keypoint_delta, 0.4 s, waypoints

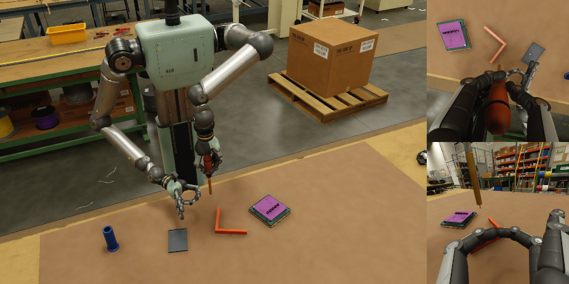R -120 1067 1051, 81 12 -58, -59 0 -81, 0, tips 0 -9 129, 23 94 137, 0 5 130, -23 94 136. L -59 889 1047, 4 100 1, -88 4 -47, 22, tips 0 22 145, 23 4 141, 0 -18 146, -23 -11 147. Base. Camera 1190, -3 59 81, 100 5 0

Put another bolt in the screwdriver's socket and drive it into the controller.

R518451492451609499438608495t500496500i500505496m500506501r500508493 L580515506514500505480502503t500479491i500500500m500515494r500516493 B500500500
